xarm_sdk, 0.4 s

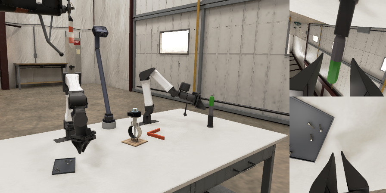R 421 -390 62, 13 16 -98, -26 96 12, 16. L 370 580 138, 71 65 -26, -67 74 -1, 62. Camera 1438 -815 511, -77 61 -17, 62 79 2
right.set_servo_cartesian([420.9, -390.1, 61.6, 172.9, 9.6, -165.7])
right.set_gripper_position(183)
left.set_servo_cartesian([370.4, 579.9, 137.9, -177.8, 74.8, -135.6])
left.set_gripper_position(700)

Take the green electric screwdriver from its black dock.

right.set_servo_cartesian([401.0, -435.4, 40.3, 178.4, 4.3, -176.6])
left.set_servo_cartesian([370.9, 580.0, 138.9, -178.0, 75.0, -135.8])
